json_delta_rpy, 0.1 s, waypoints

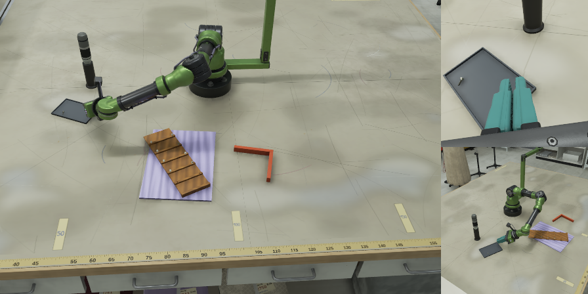R 167 -430 47, -77 -39 -51, -45 89 0, 6. Camera 1506 -97 1079, -73 7 -68, 8 100 2

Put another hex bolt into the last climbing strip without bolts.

{"arm": {"position": {"x": 60.7, "y": 67.7, "z": 24.0}, "rotation": {"roll": 6.1, "pitch": -12.6, "yaw": -1.0}, "grip": 0.05}}
